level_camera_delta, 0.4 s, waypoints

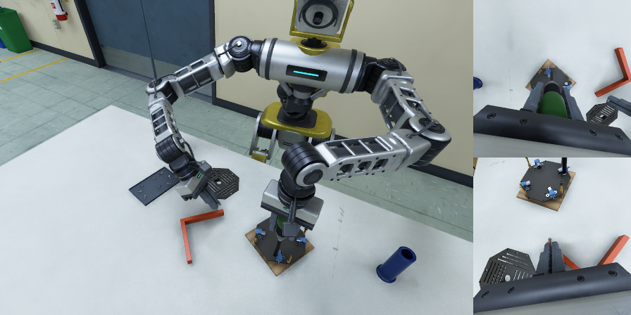R -43 597 440, 55 81 -22, -35 -2 -94, 3. L 125 500 300, -1 100 -1, -88 0 48, 36. Base. Camera 658, 3 68 73, 100 -4 0

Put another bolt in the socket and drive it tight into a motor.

R649497439482502449503 L500500500500500500490 B500500500
